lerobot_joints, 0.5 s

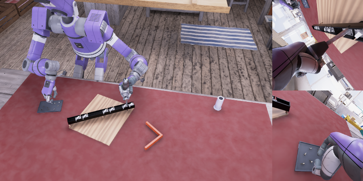R joints 67 19 -56 119 9 -106 65, 469 -24 41, -2 1 -100, 99 -12 -2, 4, tips 17 33 107, 18 61 108, 6 43 74, -10 40 66. L joints 15 39 43 109 92 -56 -133, 486 473 172, 93 31 -20, -28 95 16, 0, tips 36 -65 102, 20 -35 72, 5 -34 70, -9 -30 66. Torso joints 357. Base. Camera 1317 710 1082, -70 -15 -70, -21 98 -1
{"right_j1.pos": 66.8, "right_j2.pos": 19.5, "right_j3.pos": -56.0, "right_j4.pos": 119.4, "right_j5.pos": 8.5, "right_j6.pos": -105.9, "right_j7.pos": 65.3, "right_grip.pos": 4, "right_thumb_x.pos": 17.2, "right_thumb_y.pos": 33.4, "right_thumb_z.pos": 106.5, "right_index_x.pos": 18.2, "right_index_y.pos": 61.2, "right_index_z.pos": 108.2, "right_middle_x.pos": 5.8, "right_middle_y.pos": 43.1, "right_middle_z.pos": 73.6, "right_ring_x.pos": -9.7, "right_ring_y.pos": 40.4, "right_ring_z.pos": 65.8, "left_j1.pos": 15.3, "left_j2.pos": 38.9, "left_j3.pos": 43.3, "left_j4.pos": 109.4, "left_j5.pos": 91.7, "left_j6.pos": -56.2, "left_j7.pos": -132.9, "left_grip.pos": 0, "left_thumb_x.pos": 36.5, "left_thumb_y.pos": -65.1, "left_thumb_z.pos": 102.1, "left_index_x.pos": 19.7, "left_index_y.pos": -35.2, "left_index_z.pos": 71.7, "left_middle_x.pos": 5.5, "left_middle_y.pos": -34.4, "left_middle_z.pos": 70.4, "left_ring_x.pos": -9.3, "left_ring_y.pos": -30.3, "left_ring_z.pos": 66.3, "t1.pos": 356.8, "forward.pos": 0.0, "left.pos": 0.0, "turn_left.pos": 0.0}

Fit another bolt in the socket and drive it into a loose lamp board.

{"right_j1.pos": 66.9, "right_j2.pos": 19.4, "right_j3.pos": -56.1, "right_j4.pos": 119.3, "right_j5.pos": 8.5, "right_j6.pos": -105.9, "right_j7.pos": 65.3, "right_grip.pos": 4, "right_thumb_x.pos": 17.1, "right_thumb_y.pos": 33.4, "right_thumb_z.pos": 106.6, "right_index_x.pos": 17.7, "right_index_y.pos": 60.8, "right_index_z.pos": 107.3, "right_middle_x.pos": 5.8, "right_middle_y.pos": 43.2, "right_middle_z.pos": 73.9, "right_ring_x.pos": -9.7, "right_ring_y.pos": 40.4, "right_ring_z.pos": 65.9, "left_j1.pos": 15.5, "left_j2.pos": 38.2, "left_j3.pos": 43.1, "left_j4.pos": 109.0, "left_j5.pos": 92.0, "left_j6.pos": -55.9, "left_j7.pos": -134.6, "left_grip.pos": 0, "left_thumb_x.pos": 34.5, "left_thumb_y.pos": -72.1, "left_thumb_z.pos": 97.1, "left_index_x.pos": 21.7, "left_index_y.pos": -42.8, "left_index_z.pos": 54.7, "left_middle_x.pos": 5.5, "left_middle_y.pos": -42.2, "left_middle_z.pos": 55.9, "left_ring_x.pos": -10.9, "left_ring_y.pos": -42.4, "left_ring_z.pos": 49.5, "t1.pos": 356.7, "forward.pos": 0.0, "left.pos": 0.0, "turn_left.pos": 0.0}
